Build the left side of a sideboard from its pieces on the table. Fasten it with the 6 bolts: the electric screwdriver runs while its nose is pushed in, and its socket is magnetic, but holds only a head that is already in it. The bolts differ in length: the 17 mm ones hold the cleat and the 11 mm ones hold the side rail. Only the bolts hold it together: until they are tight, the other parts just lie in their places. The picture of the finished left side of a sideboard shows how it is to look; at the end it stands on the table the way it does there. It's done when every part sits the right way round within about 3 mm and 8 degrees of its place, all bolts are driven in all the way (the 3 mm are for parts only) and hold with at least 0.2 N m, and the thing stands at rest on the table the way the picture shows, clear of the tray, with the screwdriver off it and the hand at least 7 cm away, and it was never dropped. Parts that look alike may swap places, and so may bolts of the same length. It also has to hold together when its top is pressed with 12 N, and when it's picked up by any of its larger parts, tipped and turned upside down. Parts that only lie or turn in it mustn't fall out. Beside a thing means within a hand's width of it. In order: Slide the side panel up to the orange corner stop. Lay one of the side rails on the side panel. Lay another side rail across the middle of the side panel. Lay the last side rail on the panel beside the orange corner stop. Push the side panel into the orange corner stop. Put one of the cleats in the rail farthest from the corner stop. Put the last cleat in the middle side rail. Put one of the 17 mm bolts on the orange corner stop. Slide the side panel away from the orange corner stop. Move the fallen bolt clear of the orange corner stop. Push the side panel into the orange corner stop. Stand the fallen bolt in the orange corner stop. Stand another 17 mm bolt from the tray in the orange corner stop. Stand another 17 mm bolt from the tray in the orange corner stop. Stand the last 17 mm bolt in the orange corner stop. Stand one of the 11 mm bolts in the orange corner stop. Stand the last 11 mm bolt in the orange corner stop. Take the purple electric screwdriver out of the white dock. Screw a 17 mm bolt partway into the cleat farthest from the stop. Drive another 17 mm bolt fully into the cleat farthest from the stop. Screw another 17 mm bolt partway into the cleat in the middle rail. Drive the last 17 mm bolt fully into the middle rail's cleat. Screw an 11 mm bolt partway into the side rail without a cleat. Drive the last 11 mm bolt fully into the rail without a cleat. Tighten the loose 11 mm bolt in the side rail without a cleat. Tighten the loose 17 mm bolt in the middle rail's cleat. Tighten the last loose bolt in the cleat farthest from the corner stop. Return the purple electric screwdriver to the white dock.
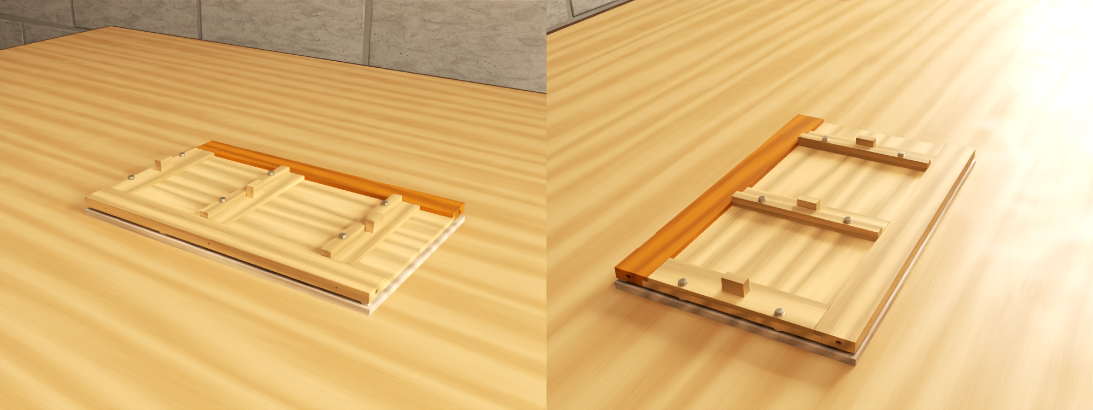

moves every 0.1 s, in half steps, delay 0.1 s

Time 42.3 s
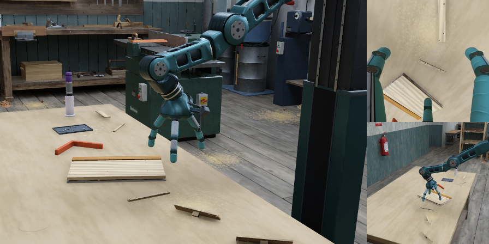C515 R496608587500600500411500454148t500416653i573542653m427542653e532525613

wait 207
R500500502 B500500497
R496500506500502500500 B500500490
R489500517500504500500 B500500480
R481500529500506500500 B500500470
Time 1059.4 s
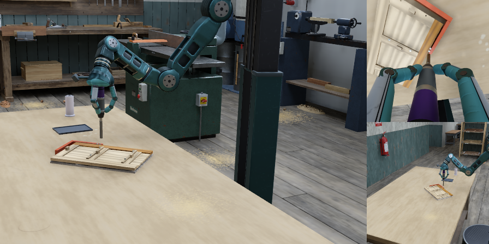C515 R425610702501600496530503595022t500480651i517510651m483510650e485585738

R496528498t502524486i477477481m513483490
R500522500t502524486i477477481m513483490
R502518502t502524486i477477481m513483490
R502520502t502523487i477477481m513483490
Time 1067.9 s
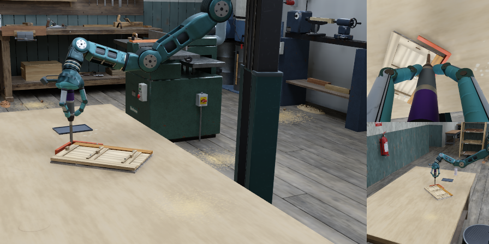C515 R399611694500600496530503595023t500480651i517510651m483510650e466565732

R498508500t502524487i477477481m513483490
R500508500t502524487i477477481m513483490
R502514500t502524487i477477481m513483490
R502518500t502524487i477477481m513483490
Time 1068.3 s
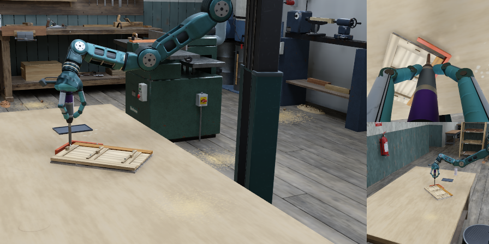C515 R398613694500600496530504595022t500480651i517510651m483510650e466564732

R502520500t502524487i477477481m513483490
Rt502524487i477477481m513483490
Rt502524487i477477481m513483490
Rt502523487i477477481m513483490
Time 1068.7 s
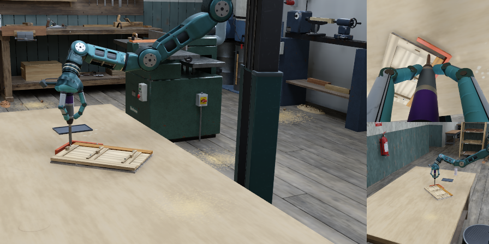C515 R399614694500600496530504595022t500480651i517510650m483510650e466564732

R500514502500500500500t502522488i477477481m513483490
R500514502t502523488i477477481m513483490
Rt502523487i477477481m513483490
Rt502524487i477477481m513483490
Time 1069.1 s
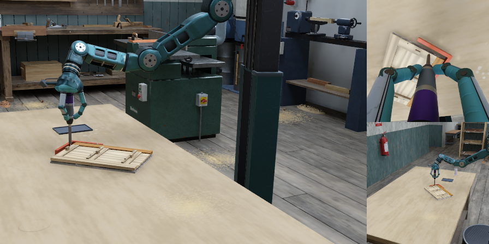C515 R398614694499600496530504595022t500480651i517510650m483510650e466564732

Rt502524487i477477481m513483490
Rt502524487i477477481m513483490
Rt502523487i477477481m513483490
Rt502523487i477477481m513483490
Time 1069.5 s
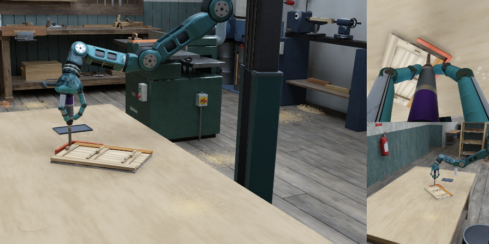C515 R398614694499600496530504595022t500480651i517510650m483510650e466565732

Rt502524487i477477481m513483490
Rt502524487i477477481m513483490
Rt502524487i477477481m513483490
Rt502523487i477477481m513483490
Rt502523487i477477481m513483490
R502510500t502524487i477477481m513483490
R502512500t502524487i477477481m513483490
R502512500t502524487i477477481m513483490
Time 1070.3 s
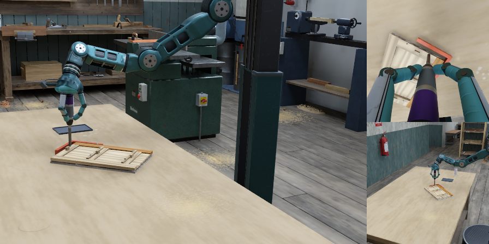C515 R398615694499600496530504595022t500480651i517510650m483510650e466565732

R502512500t502523487i477477481m513483490
R502512500t502523487i477477481m513483490
R502512500t502524487i477477481m513483490
Rt502524487i477477481m513483490
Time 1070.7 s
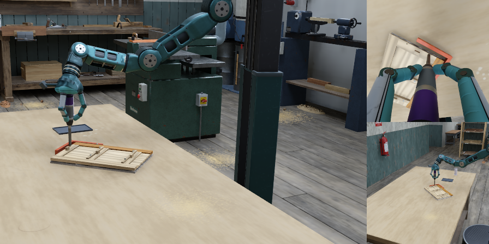C515 R398615694499600496530504595022t500480651i517510650m483510650e466564732

R502514500t502523487i477477481m513483490
Rt502523487i477477481m513483490
Rt502523487i477477481m513483490
Rt502524487i477477481m513483490
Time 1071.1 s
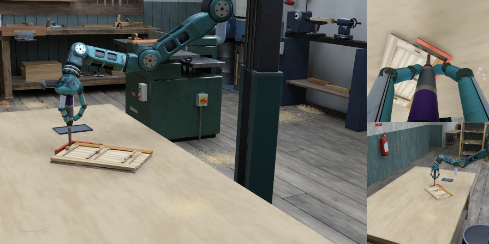C515 R398615694499600496530504595022t500480651i517510650m483510650e466564732

Rt502524487i477477481m513483490
Rt502523487i477477481m513483490
R504514502t502523487i477477481m513483490
Rt502523487i477477481m513483490
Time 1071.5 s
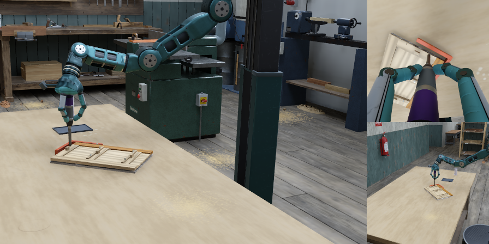C515 R398615694499600496530504595022t500480651i517510650m483510650e466564732

Rt502523487i477477481m513483490
R502514500t502523487i477477481m513483490
Rt502523487i477477481m513483490
Rt502523487i477477481m513483490
